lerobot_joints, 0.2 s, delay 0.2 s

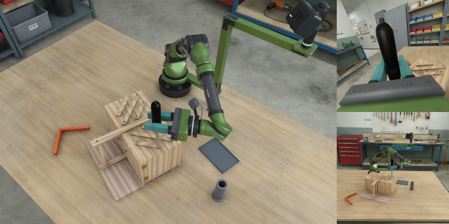R joints -55 45 -3 70 -132 140 -118, 431 234 1075, 50 -87 0, -87 -50 0, 34. Camera 813 622 1745, -50 -41 -76, -63 77 0
{"j1.pos": -54.7, "j2.pos": 44.7, "j3.pos": -3.5, "j4.pos": 69.6, "j5.pos": -132.4, "j6.pos": 140.2, "j7.pos": -118.5, "grip.pos": 36}

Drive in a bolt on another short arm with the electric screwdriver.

{"j1.pos": -54.6, "j2.pos": 45.0, "j3.pos": -3.2, "j4.pos": 70.2, "j5.pos": -132.3, "j6.pos": 140.3, "j7.pos": -117.2, "grip.pos": 0}
